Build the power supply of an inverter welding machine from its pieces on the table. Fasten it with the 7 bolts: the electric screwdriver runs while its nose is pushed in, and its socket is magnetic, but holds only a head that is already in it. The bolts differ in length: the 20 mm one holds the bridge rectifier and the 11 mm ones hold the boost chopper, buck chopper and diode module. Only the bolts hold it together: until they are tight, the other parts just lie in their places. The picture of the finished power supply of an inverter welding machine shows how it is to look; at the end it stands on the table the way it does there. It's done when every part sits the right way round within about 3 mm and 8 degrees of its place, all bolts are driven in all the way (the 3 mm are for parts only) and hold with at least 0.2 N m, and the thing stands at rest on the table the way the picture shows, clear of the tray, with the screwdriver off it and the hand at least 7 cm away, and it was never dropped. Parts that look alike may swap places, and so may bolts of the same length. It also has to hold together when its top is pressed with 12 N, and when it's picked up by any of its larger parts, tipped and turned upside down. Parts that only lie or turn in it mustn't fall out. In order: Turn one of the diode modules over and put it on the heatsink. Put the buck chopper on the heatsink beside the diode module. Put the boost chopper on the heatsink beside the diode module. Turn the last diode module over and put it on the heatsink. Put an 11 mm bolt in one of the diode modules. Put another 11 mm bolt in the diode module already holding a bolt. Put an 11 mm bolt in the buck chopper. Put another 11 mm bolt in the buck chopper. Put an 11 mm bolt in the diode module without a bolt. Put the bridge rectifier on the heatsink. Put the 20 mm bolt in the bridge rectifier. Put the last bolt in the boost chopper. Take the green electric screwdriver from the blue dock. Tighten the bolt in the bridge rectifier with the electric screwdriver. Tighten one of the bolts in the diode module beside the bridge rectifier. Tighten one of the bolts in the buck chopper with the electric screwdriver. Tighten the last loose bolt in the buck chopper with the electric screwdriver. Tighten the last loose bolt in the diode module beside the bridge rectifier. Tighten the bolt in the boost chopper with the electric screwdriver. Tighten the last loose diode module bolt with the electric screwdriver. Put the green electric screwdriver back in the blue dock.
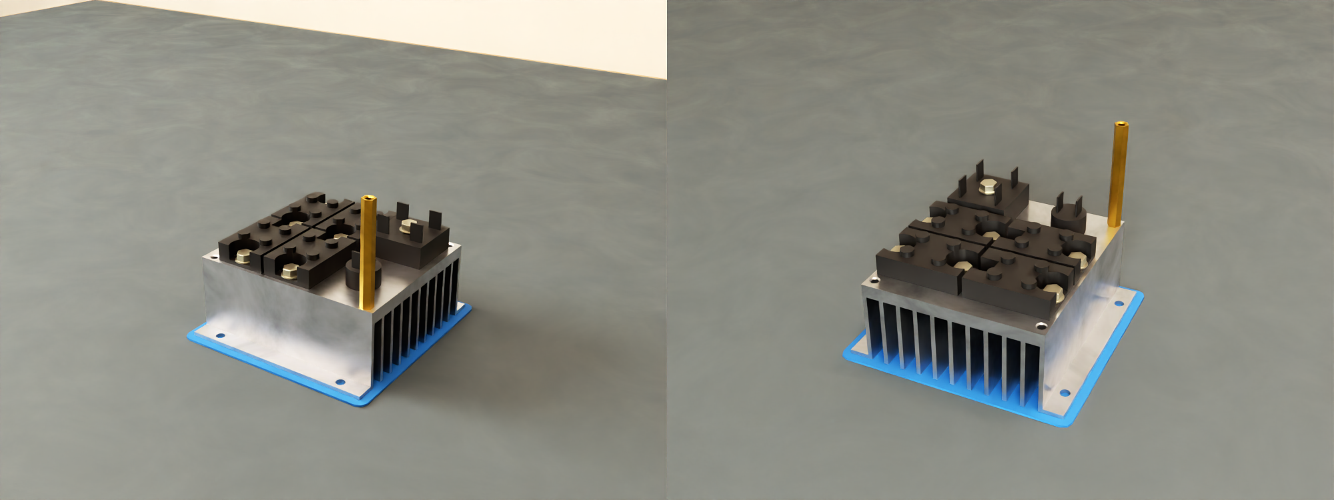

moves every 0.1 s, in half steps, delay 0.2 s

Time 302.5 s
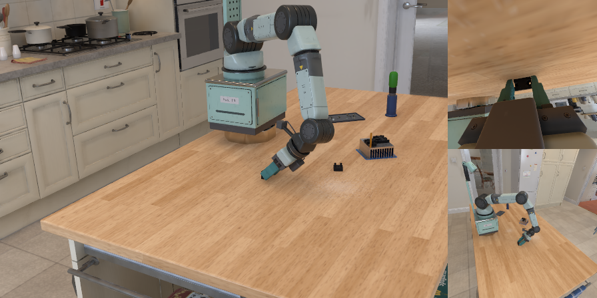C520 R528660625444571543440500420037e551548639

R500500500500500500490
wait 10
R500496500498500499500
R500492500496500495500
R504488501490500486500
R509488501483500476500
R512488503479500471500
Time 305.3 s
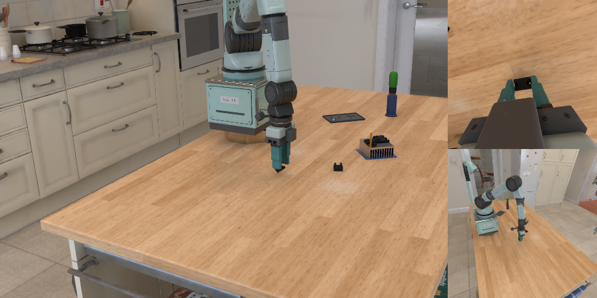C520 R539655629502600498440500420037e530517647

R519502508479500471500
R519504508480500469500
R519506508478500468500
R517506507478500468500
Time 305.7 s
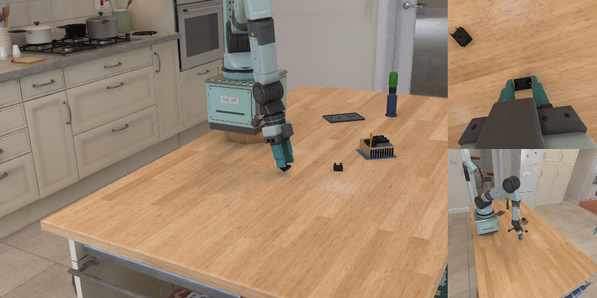C520 R543655630523595482440499420037e520518645

R516508509478500468500
R513510506479500471500
R509514504480500472500
R507514505483500479500
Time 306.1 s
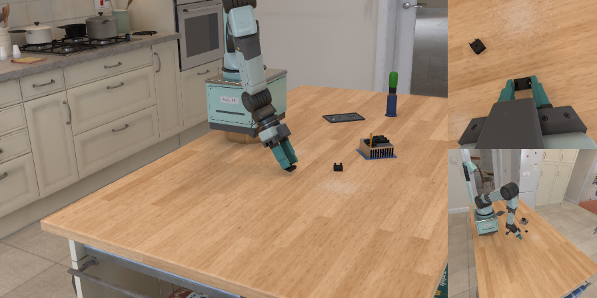C520 R547657632546582465440500420037e506531638

R502510504491502489500
R499508502496502495500
R498506499
hold
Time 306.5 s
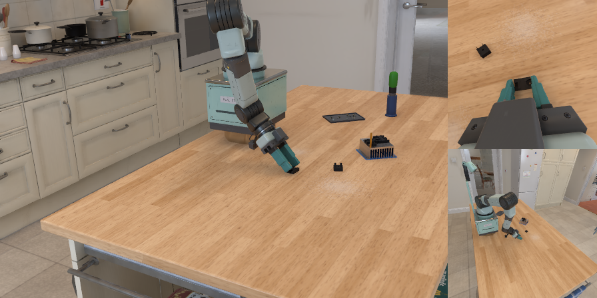C520 R549659633556572458440500420037e501540635

hold
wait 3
R500502500500498500515
hold
hold
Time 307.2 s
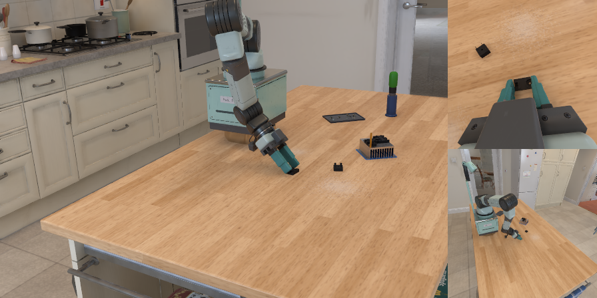C520 R548660633556571457439500421037e500542635

hold
R500500500
hold
hold
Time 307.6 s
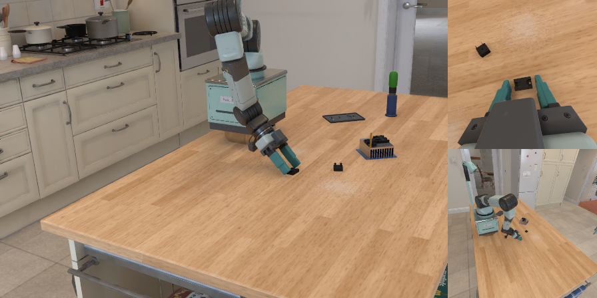C520 R548660633556571458440500420052e500542635

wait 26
R500498500
R500494500504500505500
R501490503509500511500
R502486501514500519500
R500486500519500525500
R500488500521500529500
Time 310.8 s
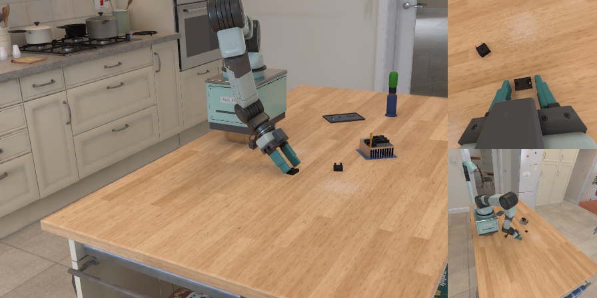C520 R548659633552576461440500420052e505535637

R501490498521500529478
R500492500521500529500
R498494499521500529500
R500496500521500529500
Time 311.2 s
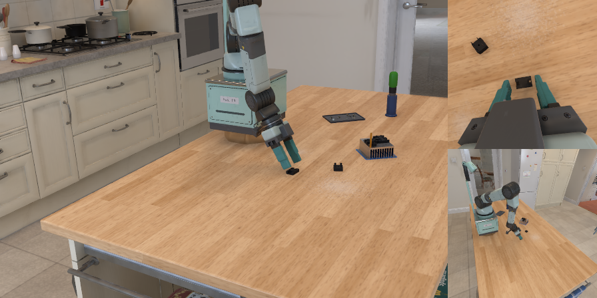C520 R549656633536590474440500420049e518522642

R498498499520500531500
R498500499520500531500
R500500500520498528500
R500500500516498523500
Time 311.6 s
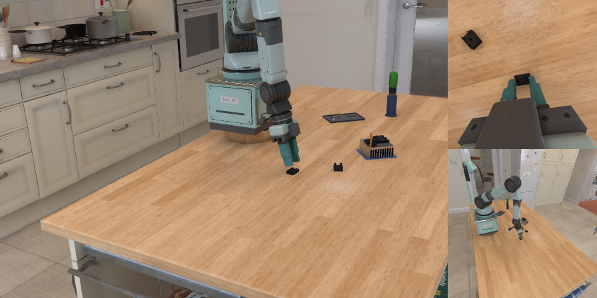C520 R548656633518597487440500420030e529518646

R500500500512500518500
R500502500508500510500
hold
hold
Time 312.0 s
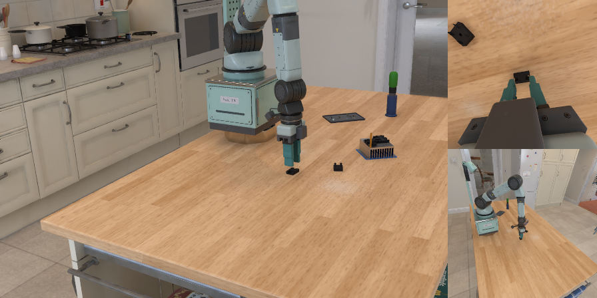C520 R548656633501600499440500420030e539517649

hold
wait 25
R500504500
R499510502
R499518502
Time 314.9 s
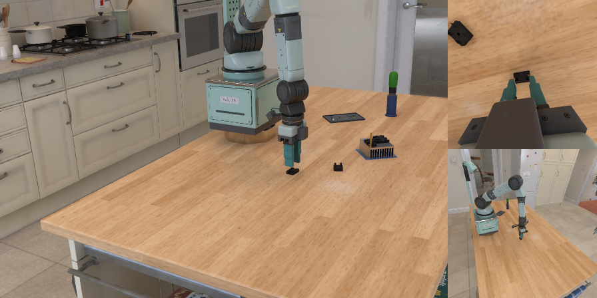C520 R548656633500600500440500420030e540518649

R499522502
R500518500
R501512498
R501506498
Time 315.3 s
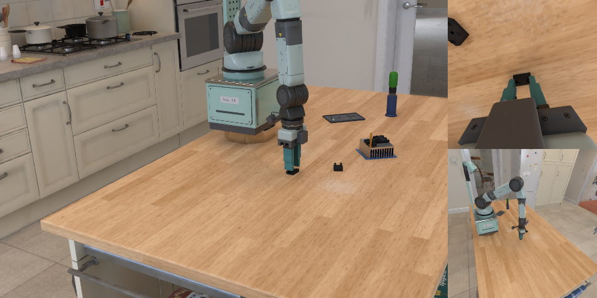C520 R548660633500600500440500420030e541521647

R501504498
hold
hold
hold
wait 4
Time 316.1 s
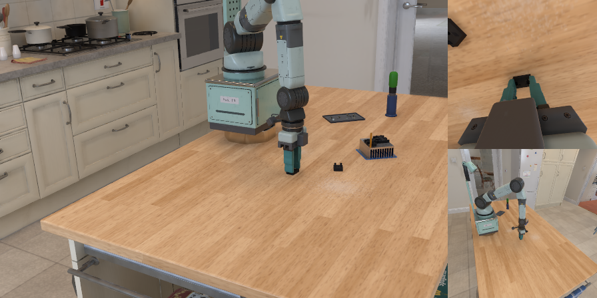C520 R548661633500600500440500420030e542522647

R500500500
R500498500
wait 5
R500500500500500500487
hold
hold
hold
hold
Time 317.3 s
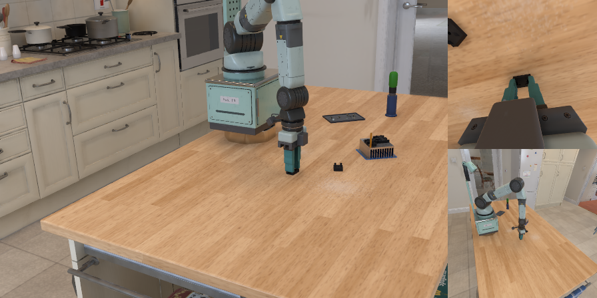C520 R548661633500600500440500420020e542522647

hold
R500500500500500500495
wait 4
R500498500
R500492500
R502480501500502500500
R510460507500508500500
R523442516500514500500
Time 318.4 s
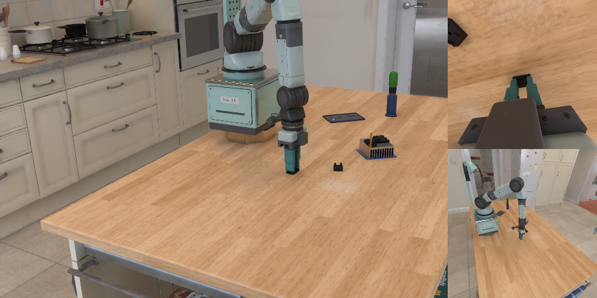C520 R548659633500600500440500420020e541520648

R543434529500520500500
R562434540500524500500
R577444547500526500500
R582456551503526499500
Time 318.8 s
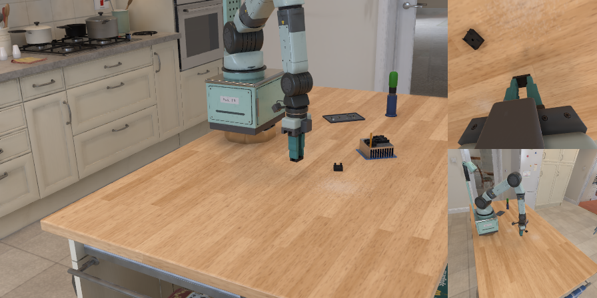C520 R555647637500600500431500427020e545508659

R586468554503526499500
R590476557500526500500
R595486560500528500500
R596494561500528500500
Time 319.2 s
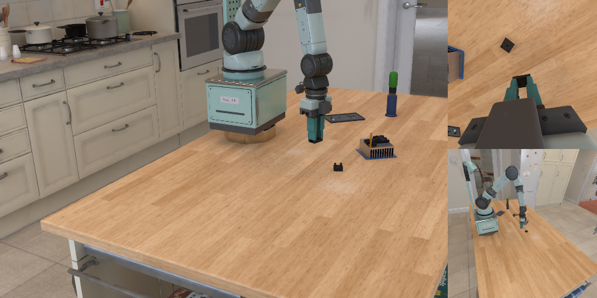C520 R573638648500600500419500442020e557503673

R594500557500526500500
R595502555500526500500
R589508554500528500500
R588514553501528498500
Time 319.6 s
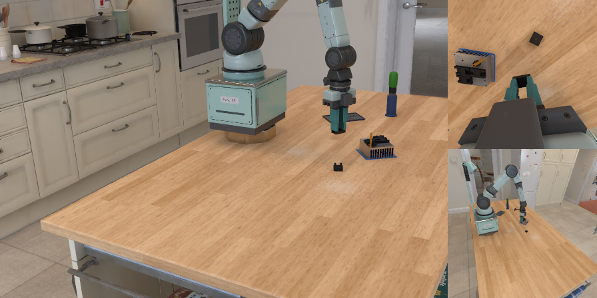C520 R591637659500600500409500458020e568504683

R578518546499524497500
R565522540500522500500
R549528531500520500500
R530530520500516500500
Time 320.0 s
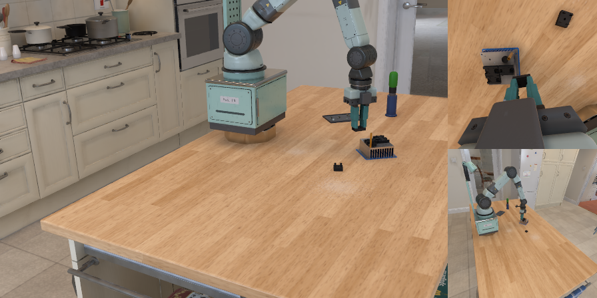C520 R609640669500600500403500476020e579509694

R515524510498510499500
R507516505
R502508501501502498500
R500502500
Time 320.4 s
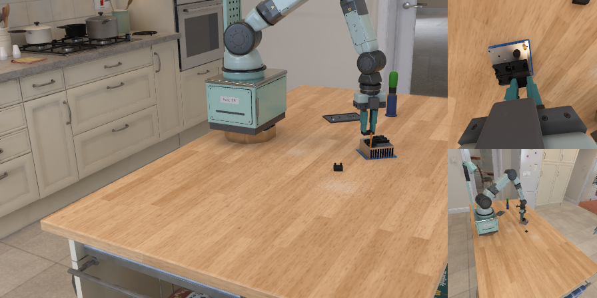C520 R617645674500600500401500488020e586515698

hold
hold
hold
hold
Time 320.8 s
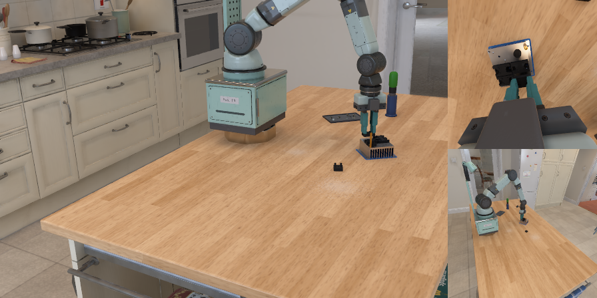C520 R617646674500600500401500489020e586516698

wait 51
R500502500
R501504498499500502500
R501508498
R500514500
R500516500
R500514500
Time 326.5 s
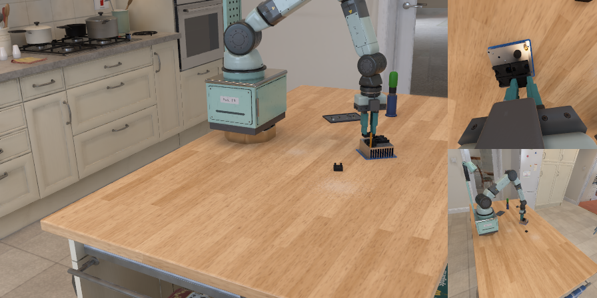C520 R617648674500600500401500489020e587517698

R500512500
R500510500
R500506500
R500504500
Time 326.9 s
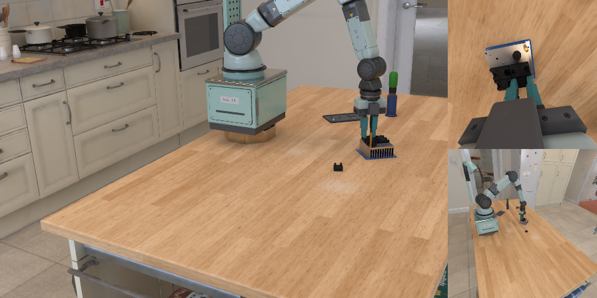C520 R617651674500600500401500489020e589519697

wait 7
R500500500
hold
hold
hold
hold
hold
hold
R500498500
R500496500
hold
hold
